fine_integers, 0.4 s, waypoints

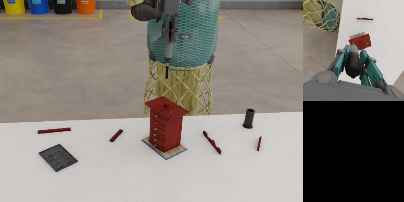R 613 -83 469, 0 0 -100, 99 13 0, 30. Base. Camera 1823 -93 854, -87 -4 -49, -6 100 3
61320,-8341,46909,-20749,-23569,17,3016,0,0,0

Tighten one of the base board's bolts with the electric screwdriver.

61188,-8317,42716,-20746,-23568,25,2038,-12,0,0
